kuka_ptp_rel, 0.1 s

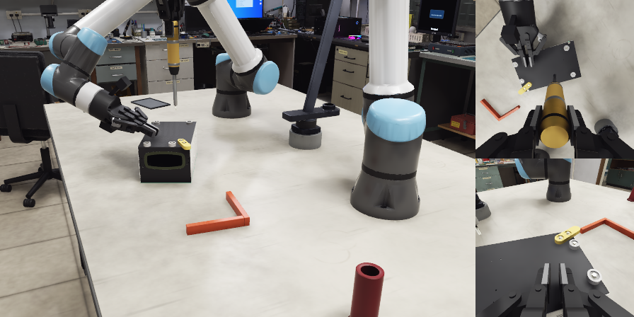R joints 15 38 83 69 41 30, 495 24 122, -70 59 -40, 64 77 0, 10. L joints 38 6 80 87 90 -3, 407 -13 367, 1 0 -100, -65 -76 -1, 30. Camera 755 1112 471, -40 -84 -36, -91 42 1

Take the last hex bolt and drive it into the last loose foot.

L: PTP_REL {A1 1.51, A2 0.05, A3 0.81, A4 0.86, A5 0.01, A6 1.51}
L: GRIP(0.3)
